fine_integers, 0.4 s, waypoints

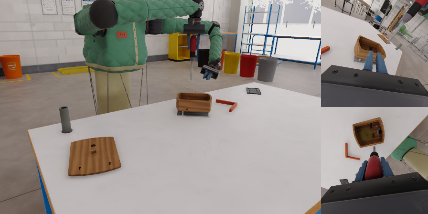R 600 171 347, 0 0 -100, -64 -77 0, 35. L 579 309 162, 50 -85 -16, -79 -53 31, 10. Camera 1578 -704 477, -78 53 -34, 56 83 1
60019,17148,34685,29526,-10611,29,3542,57859,30922,16194,17955,-6763,12782,1030

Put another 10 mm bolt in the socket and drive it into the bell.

61426,8828,27418,29551,-10585,25,89,58552,39135,14460,18694,-3016,9264,1030
